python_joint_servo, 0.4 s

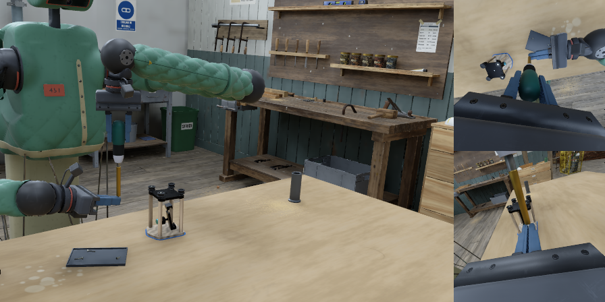R joints 45 54 -64 117 -50 35 -72, 633 -62 908, 0 98 -22, 100 1 0, 1. L joints 88 25 -78 114 93 -101 63, 635 -51 1082, -2 0 -100, -44 -90 0, 34. Torso joints 662. Camera 1699 -584 1344, -74 63 -24, 64 77 5
right.servo_j([0.780, 0.946, -1.121, 2.038, -0.866, 0.614, -1.265])
right.gripper.move(0.001)
left.servo_j([1.538, 0.441, -1.367, 1.983, 1.623, -1.758, 1.093])
left.gripper.move(0.034)
torso.move(0.662)

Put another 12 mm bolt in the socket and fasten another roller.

right.servo_j([0.774, 0.944, -1.122, 2.033, -0.867, 0.615, -1.274])
right.gripper.move(0.000)
left.servo_j([1.526, 0.446, -1.363, 1.992, 1.611, -1.759, 0.668])
left.gripper.move(0.024)
torso.move(0.667)
